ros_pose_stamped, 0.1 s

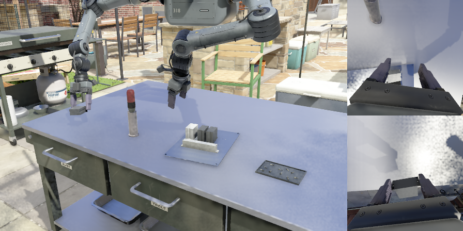R 370 -457 88, 35 17 -92, -19 98 10, 71. L 288 23 165, -31 -29 -91, -95 16 27, 74. Base. Camera 1455 645 601, -82 -45 -36, -47 88 -3
right_pose: {position: {x: 0.3699, y: -0.4574, z: 0.0885}, orientation: {x: -0.084, y: 0.976, z: 0.069, w: 0.187}}
right_gripper: {position: 0.0708}
left_pose: {position: {x: 0.2879, y: 0.0227, z: 0.1645}, orientation: {x: 0.649, y: -0.730, z: 0.006, w: 0.215}}
left_gripper: {position: 0.0742}
base: {forward: 0.0000, left: 0.0000, turn_left: 0.000}

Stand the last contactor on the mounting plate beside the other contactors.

right_pose: {position: {x: 0.3543, y: -0.4127, z: 0.0944}, orientation: {x: -0.122, y: 0.964, z: 0.123, w: 0.202}}
right_gripper: {position: 0.0565}
left_pose: {position: {x: 0.2864, y: -0.0041, z: 0.1880}, orientation: {x: 0.608, y: -0.735, z: 0.017, w: 0.299}}
